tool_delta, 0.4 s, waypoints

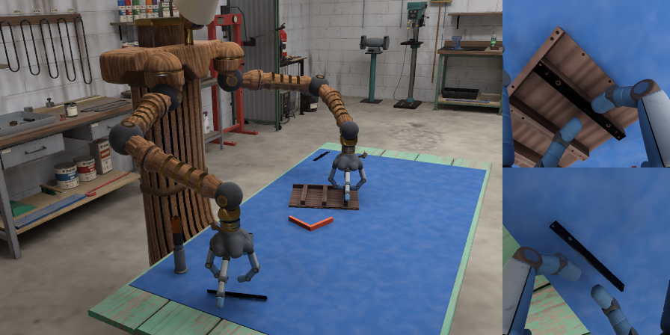R -80 801 1230, 0 100 0, 97 0 -23, 27, tips 0 -23 162, 146 0 157, 0 23 163, -146 0 157. L 412 816 1969, 0 100 -1, 98 0 -18, 28, tips 0 24 163, 143 0 160, 0 -23 163, -146 0 158. Base. Camera 866, -1 33 94, 100 3 0

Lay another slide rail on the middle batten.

R500500500t500500500i500500501m500500500r501500501 L500522472500500500501t500500500i504500496m500500500r500500500 B500500500
